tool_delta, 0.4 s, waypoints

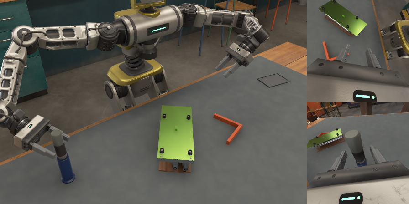R -298 628 626, 89 33 -30, -32 0 -95, 70. L 296 570 1012, -69 67 -29, -38 1 92, 50. Base. Camera 785, 0 59 81, 100 -1 0

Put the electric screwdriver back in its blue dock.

R505499453500499499500 L500500501499500499500 B500500500
